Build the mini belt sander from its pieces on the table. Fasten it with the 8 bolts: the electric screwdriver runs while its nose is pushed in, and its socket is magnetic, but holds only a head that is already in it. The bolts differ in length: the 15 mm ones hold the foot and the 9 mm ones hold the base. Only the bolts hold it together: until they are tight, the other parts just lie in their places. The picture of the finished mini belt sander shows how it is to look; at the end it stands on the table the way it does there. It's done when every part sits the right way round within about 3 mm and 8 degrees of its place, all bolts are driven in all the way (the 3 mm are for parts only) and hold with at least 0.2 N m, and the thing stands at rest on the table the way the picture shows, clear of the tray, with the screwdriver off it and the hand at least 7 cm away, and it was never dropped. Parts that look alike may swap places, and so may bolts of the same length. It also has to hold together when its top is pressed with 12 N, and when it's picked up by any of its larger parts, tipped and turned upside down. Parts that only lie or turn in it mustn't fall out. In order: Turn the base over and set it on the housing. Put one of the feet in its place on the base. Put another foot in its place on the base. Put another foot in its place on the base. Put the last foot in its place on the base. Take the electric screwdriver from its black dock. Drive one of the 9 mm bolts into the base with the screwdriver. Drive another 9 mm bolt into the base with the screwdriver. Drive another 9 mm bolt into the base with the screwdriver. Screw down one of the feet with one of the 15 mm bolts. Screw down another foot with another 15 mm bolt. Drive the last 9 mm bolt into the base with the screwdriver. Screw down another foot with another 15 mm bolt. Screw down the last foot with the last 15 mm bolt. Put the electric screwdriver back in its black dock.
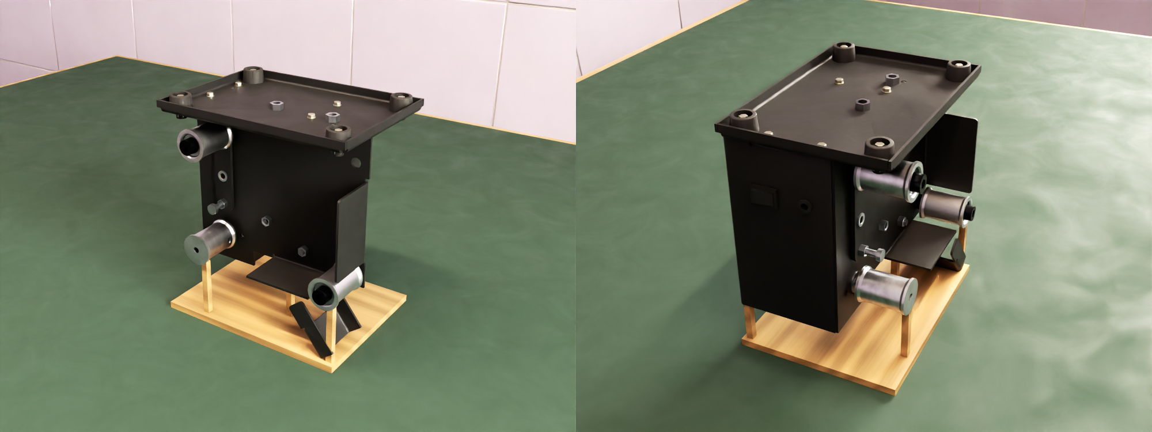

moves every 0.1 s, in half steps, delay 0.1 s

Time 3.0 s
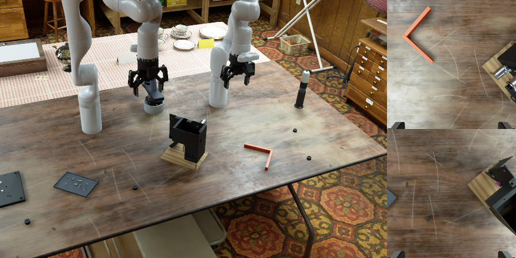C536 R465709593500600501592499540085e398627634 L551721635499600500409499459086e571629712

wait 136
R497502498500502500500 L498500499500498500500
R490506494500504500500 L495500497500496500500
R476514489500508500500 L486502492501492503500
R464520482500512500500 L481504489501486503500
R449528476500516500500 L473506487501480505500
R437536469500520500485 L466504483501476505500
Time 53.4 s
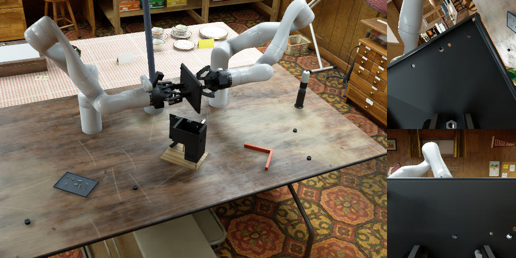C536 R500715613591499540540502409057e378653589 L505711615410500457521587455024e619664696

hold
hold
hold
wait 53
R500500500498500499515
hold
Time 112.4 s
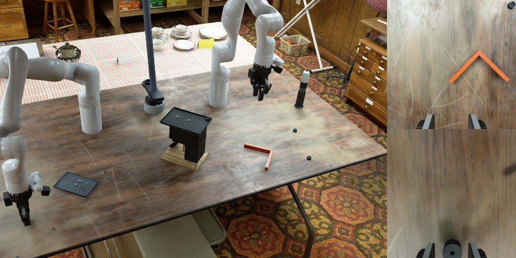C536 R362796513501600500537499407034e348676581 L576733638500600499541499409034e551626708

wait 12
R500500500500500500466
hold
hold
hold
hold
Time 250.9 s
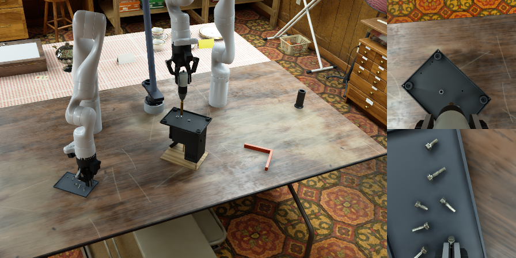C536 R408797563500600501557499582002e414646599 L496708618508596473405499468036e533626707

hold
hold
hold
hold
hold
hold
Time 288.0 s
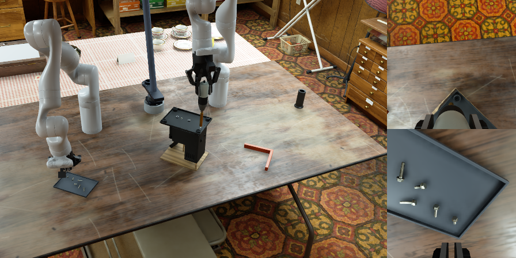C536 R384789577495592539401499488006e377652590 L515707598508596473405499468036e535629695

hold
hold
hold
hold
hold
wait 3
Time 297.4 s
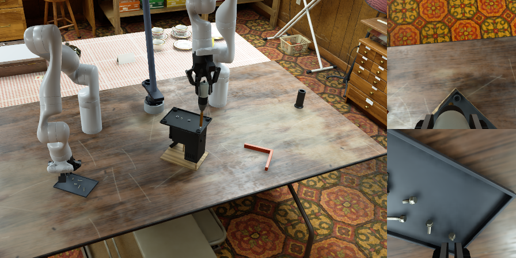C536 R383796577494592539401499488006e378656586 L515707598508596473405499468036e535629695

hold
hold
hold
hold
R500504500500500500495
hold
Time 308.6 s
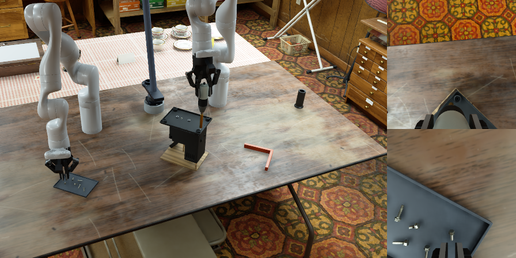C536 R383794569500600499401500486008e375643602 L515709598508596473405499468036e536629695

R498512499 L500506500
R499510502 L500506500
R500510500 L500504500
R501508498 L500502500
L499502502
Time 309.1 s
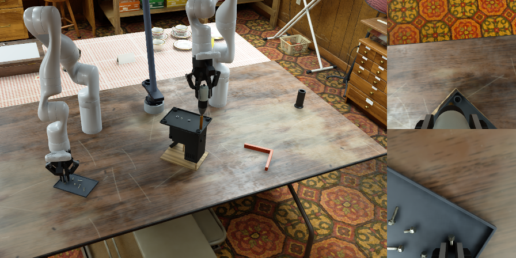C536 R383797568500600499401500485008e375645600 L516711598508596473405499468036e535630694

L500502500
L500504500
L500508500
R499506497500500500495 L499510502
L499512502
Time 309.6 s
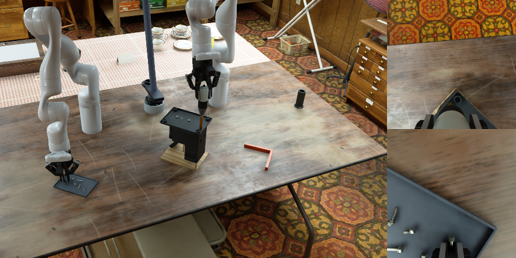C536 R383797568500600499401500485008e375645600 L516712598508596473405499468036e536629695

L499512502
hold
R500504500
L500512500
hold
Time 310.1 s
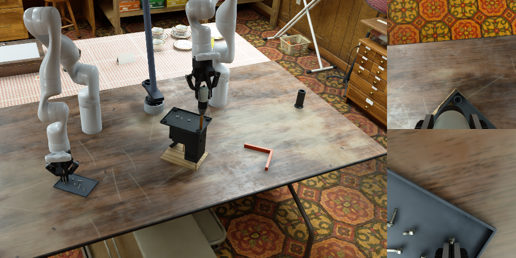C536 R383797568500600499401500485002e375645599 L515712598508596473405499468036e536629695

hold
hold
Le490500501
L499514502
hold
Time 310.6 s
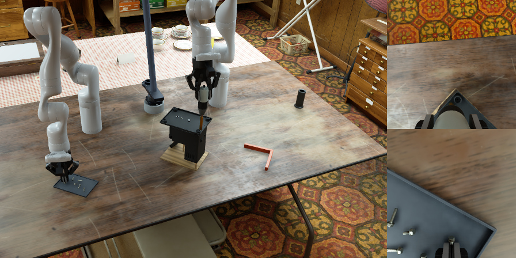C536 R383797568500600499401500485002e375645599 L516712598508596473405499468036e534629695

hold
hold
hold
hold
hold
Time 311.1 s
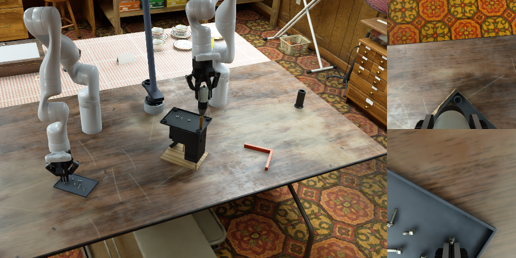C536 R383797568500600499401500485002e375645599 L516713598508596472405499468036e534629695

hold
L500512500
hold
hold
hold
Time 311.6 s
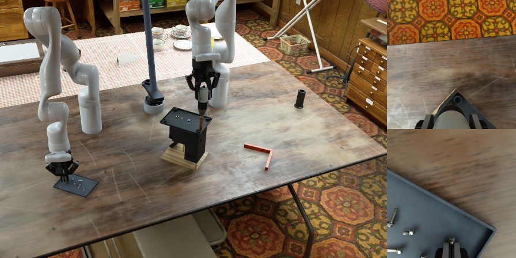C536 R383797568500600499401500485002e375645599 L516713598508596473405499468036e534629695

hold
hold
hold
hold
L501512503
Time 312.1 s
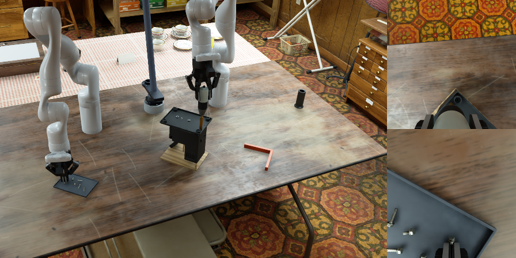C536 R383797568500600499401500485002e375645599 L516713598508596473405499468036e535629695

hold
L500514500
hold
hold
hold
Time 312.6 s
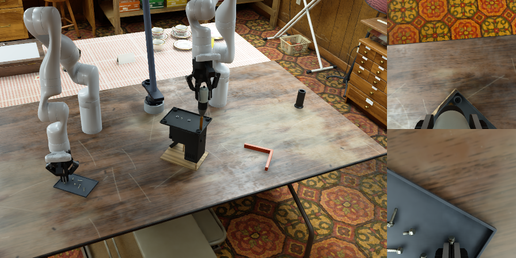C536 R383797568500600499401500485002e375645599 L516713598508596473405499468036e534629695

hold
hold
hold
hold
hold
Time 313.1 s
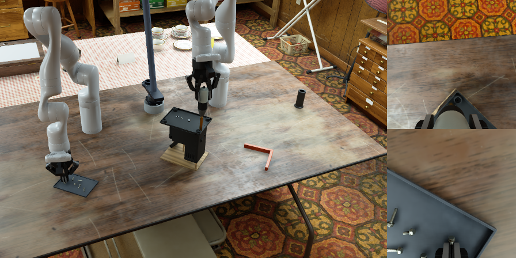C536 R383797568500600499401500485002e375645599 L516713598508596473405499468036e534629695

hold
hold
hold
hold
hold
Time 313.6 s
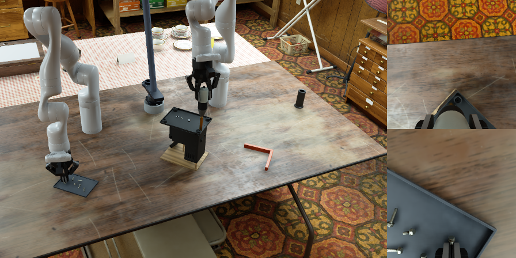C536 R383797568500600499401500485002e375645599 L516713598508596473405499468036e534629695

hold
hold
hold
hold
hold
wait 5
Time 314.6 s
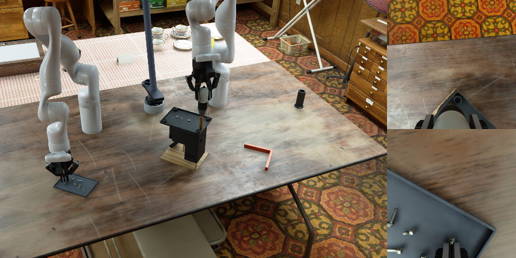C536 R383797568500600499401500485002e375645599 L516713598508596473405499468036e534629695

hold
hold
hold
hold
hold
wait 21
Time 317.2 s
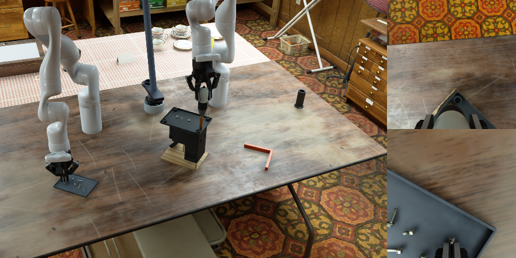C536 R383797568500600499401500485002e375645599 L516713598508596473405499468036e534629695

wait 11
R500502500 L500508500
R500498500 L500506500
R504490500501498498500 L500500500
R511480504500496496500 L500494500
R523470508502490492500 L499486502
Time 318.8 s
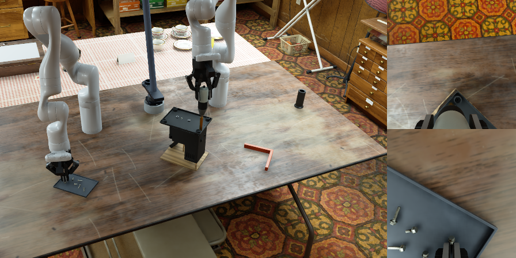C536 R384795568501600499401501484002e374644601 L516712598508596473405499468036e534629695

R533464514504486489500 L498474503500502500500
R548458521507480483500 L489460507500504500500
R560456525509476475500 L481458510500506500500
R574454528510470471500e441502524 L468460516501510498500
R584452530510466466500 L460454518498514499500
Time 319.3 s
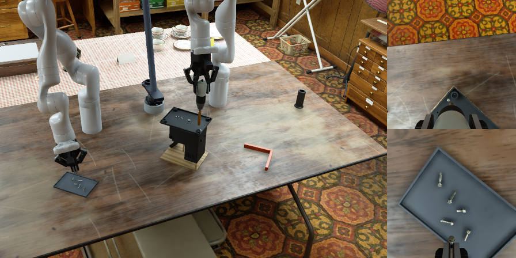C536 R397784574516598506408518466002e366641609 L512705600507596473404499472036e534629696

R589450534511464465500 L450454522500516500500
R589450534510464462500 L448456523500516500500
R588450536507466460500 L448458523500516500500
R588448536505466459500 L452458523500516500500
R588448536503468458500 L459462520500514500500
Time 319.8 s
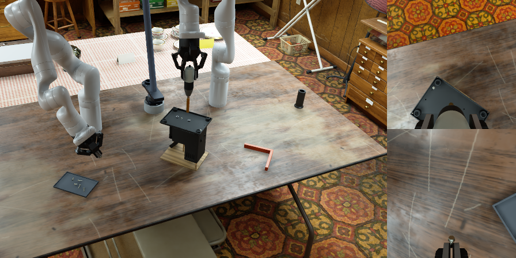C536 R420771583542589521433545441002e354645611 L499693606503596472401499486036e533628699

R589450537503468458500 L462468515500512500500
R589450534501470457500 L473478510500508500500
R590448535500472456500 L483488509502506501500
R590448535495474456500 L493494505
R592448536495476456500e454568455
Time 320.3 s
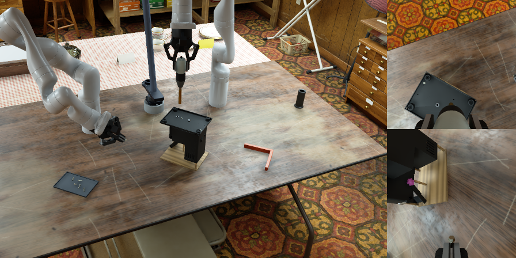C536 R443758592563570534471562427002e343655603 L493688609501596472400499494036e532629699

R589450537493478455500 L501498498
R586450535494480453500
R585452537493480452500
R585454537492482454500
R583460536492486454500
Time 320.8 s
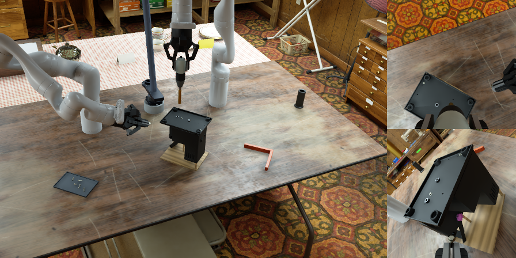C536 R465745601578544544510561421002e336676589 L493688609501596472400499494036e532629699

R581466535492488457500
R576474532494492462500
R570482531496494470500
R559492526496496479500
R549500523496498486500
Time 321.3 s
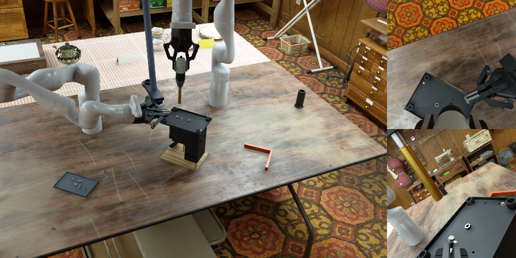C536 R484739609584523549533550420002e341699573 L493688609501596472400499494036e532629699

R537502516498500492500
R524504511
R514504508
R508504507
hold
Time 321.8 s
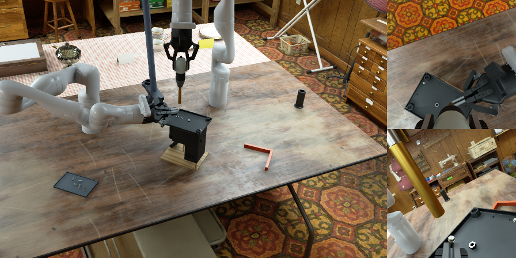C536 R490740612585520549535548419002e346704569 L493688609501596472400499494036e532629698

hold
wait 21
L499500502
L500506504
L499514506
L498522508
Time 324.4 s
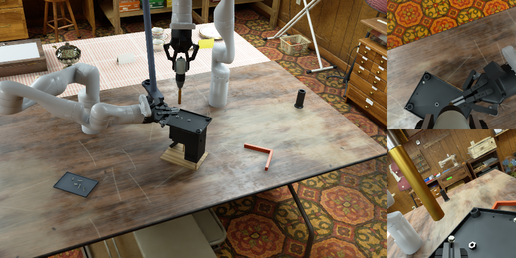C536 R490740612585520549535548419002e346704569 L493690610501596472400499494036e532628699

L499524506
L499520502
L500514500
L498512499
R500498500 L500508500
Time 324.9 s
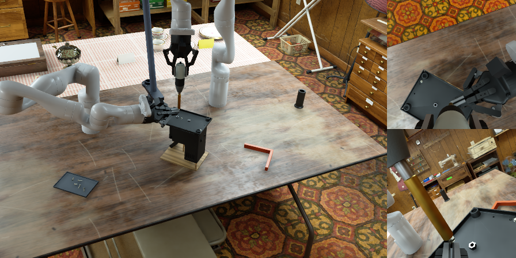C536 R490740612585520549535548419002e346704569 L492696610501596472400499493036e533628700

L502504501
R501498498 L503504499
R501498498499500497500 L502504497
R502498497490500494500
R502498497478500490500
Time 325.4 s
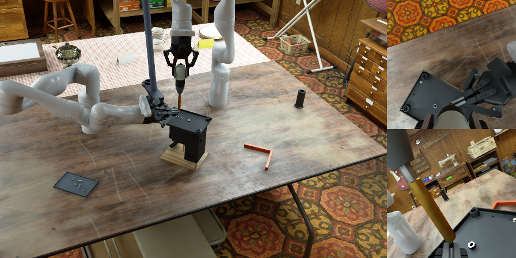C536 R491740612585521548535545418002e346704569 L493696609501596472400499494036e533628700

R500498496466498483500 L500502500
R501500494457500478507
R501500494457500478500
R500498496461500480500
R500498496475500483500 L500500500500496500500
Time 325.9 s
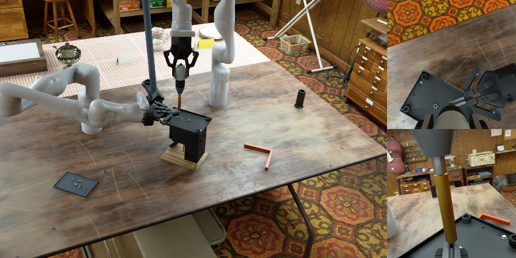C536 R491741611588522541540508409002e343707570 L493696609501596472400499494036e533628700

R501498498490502485500 L499500502500490500500
R502500501503502483500 L500502500499478497500
R501502503508500482500 L500504500501466498500
R503502502509500480500 L503504499500458500500
R504500500509500480500 L503502499500454500500
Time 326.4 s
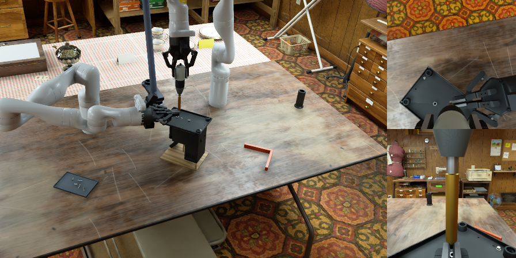C536 R492741611591509540540501408003e340727569 L493697609507596473404499471036e530629698

R502500501507500483500 L499502502500452500500
R502500501506500490500 L500504500500452500500
L500502500500452500500
L500502500500452500500
L499502502499454502500
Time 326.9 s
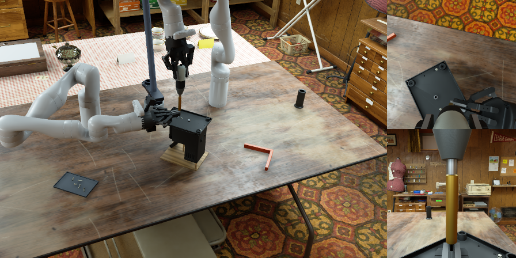C536 R492741611592500540540502408003e340740569 L494697609519596478426500433036e522632692

L498502503499456502500
R500498500501500498500 L497502501502462501500
L497502501500474500500
L497502501499486502500
hold
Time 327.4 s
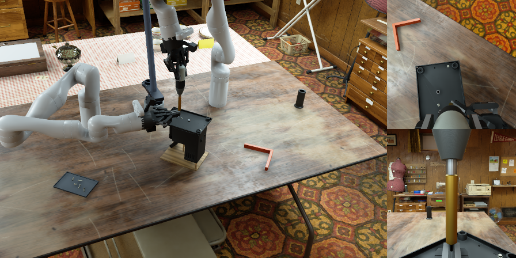C536 R492741611592499540540502409002e340741570 L494697610525595484448499415036e517635687

hold
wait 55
R502500501500500500514
R502500501500500500511
hold
hold
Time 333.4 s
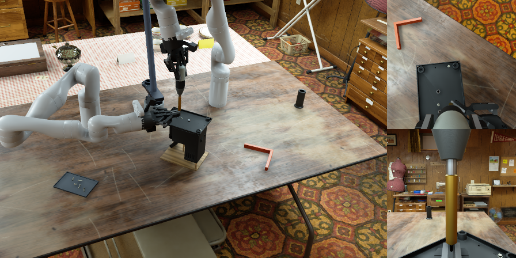C536 R492741611592499540540502408018e340741569 L494697610524596485448500415036e517636687

hold
L503494499
R497500498
R491500495
R484498491
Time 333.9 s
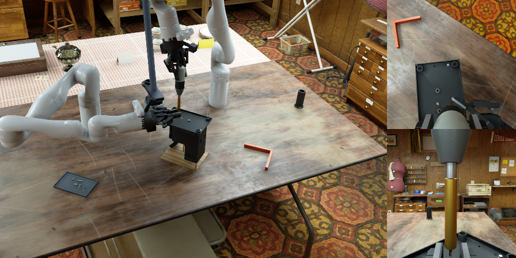C536 R492741611592499540540502408017e339741570 L494698609524596484448499415036e517635687

R475496488 L500494500
R463496481497500501500 L500490500500502500500
R452496475494498503500 L500486500500506500500
R443500470489498507491 L500488500500512500500
R439506465484498512500 L500490500500518500500
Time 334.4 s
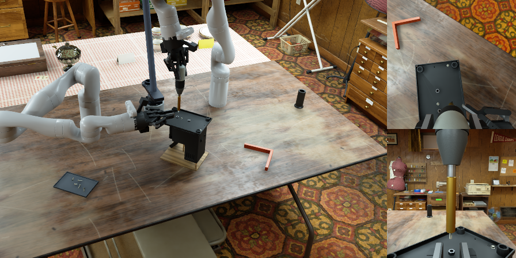C536 R483740606591502541541500409017e329735576 L494696609524596484445499416036e518635688

R434516462477496517500 L500494500500526500500
R430526460469496522500e461390540 L500496500500532500500e514486524
R428534461465494526500 L497500501500536500500
R429544459463492529500 L496510500500538500500
R427550458463490529500 L496522500500540500500
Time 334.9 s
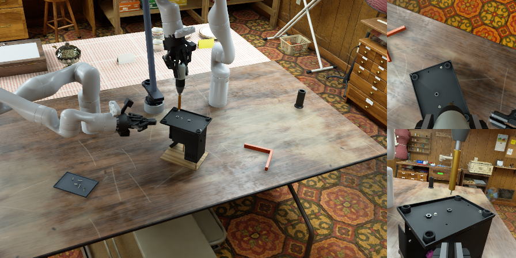C536 R465746596588528540545485412006e319710587 L493696609518596478425499434036e522632693

R425552457462488531500 L495532501498540499500
R425552457462488531500 L494534503497538501500
R427550458462486531500 L492536502498534499500
R427550458464484530500 L496526500500526500500
R426548456465482533500 L495518501500518500500
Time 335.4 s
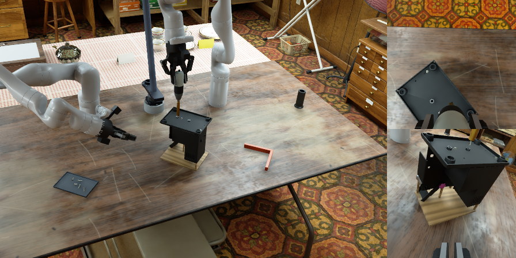C536 R445759585572561533559470425006e319690595 L492705610511595472408499462036e528629698

R424550456467480534500 L499508502499510502500
R425552455467480534500
R424554456470480533500 L501498498
R425552457471478534500
R424550459473476535500
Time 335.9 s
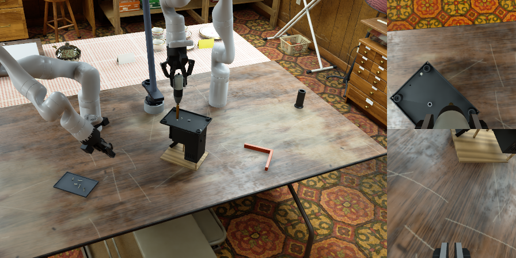C536 R425773574547585522578471445006e326678597 L491707610508595471405499468036e529629699

R429550459473476535500
R429550459475476536500
R430548460476476535500
R436542463479478532500e540476486
R448534470481482529500
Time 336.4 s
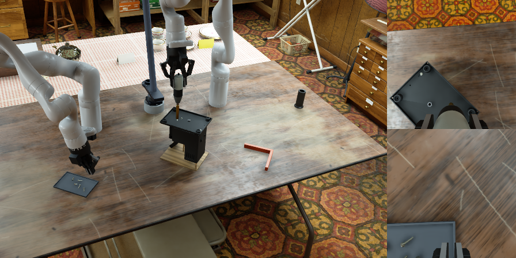C536 R406785563516598509594488468006e335670594 L491707610509595471405499468036e529629699

R462526478487486523500
R472516484491490516500
R482510492495494509500
hold
hold
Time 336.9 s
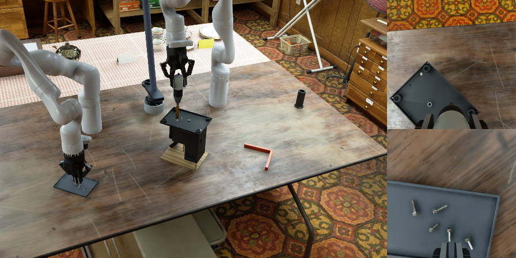C536 R398790559501600501598499478006e340668592 L491707610509595471405499468036e529629699

hold
hold
hold
hold
hold
hold
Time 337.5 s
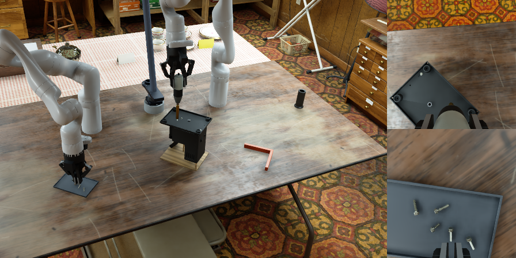C536 R398791559501600501598499478006e340668592 L491707610509595471405499468036e529629699

hold
hold
hold
hold
hold
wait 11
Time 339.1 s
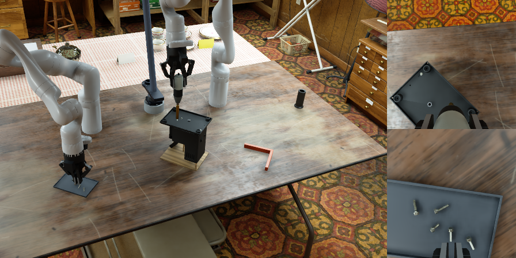C536 R398791559501600501598499478006e340668592 L491707610509595471405499468036e529629699

hold
hold
hold
hold
hold
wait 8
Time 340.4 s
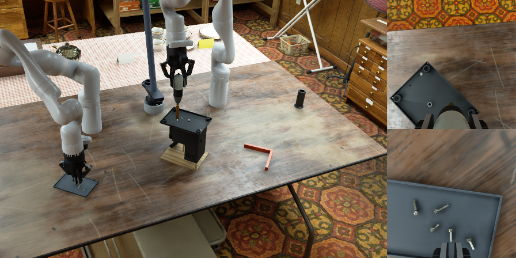C536 R398791559501600501598499478006e340668592 L491707610509595471405499468036e529629699

hold
hold
hold
hold
hold
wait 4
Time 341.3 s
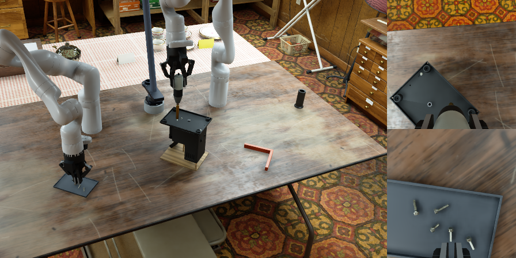C536 R398791559501600501598499478006e340668592 L491707610509595471405499468036e529629699

hold
hold
hold
hold
hold
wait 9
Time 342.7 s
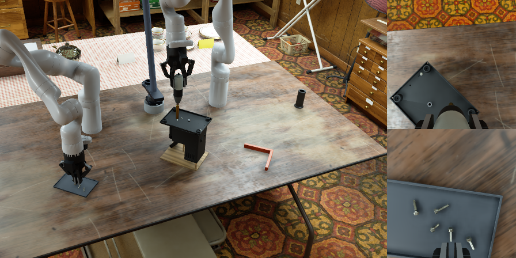C536 R398791559501600501598499478006e340668592 L491707610509595471405499468036e529629699

hold
hold
hold
hold
hold
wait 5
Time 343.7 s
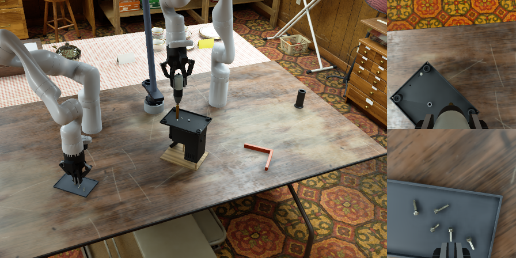C536 R398791559501600501598499478006e340668592 L491707610509595471405499468036e529629699

hold
hold
hold
hold
hold
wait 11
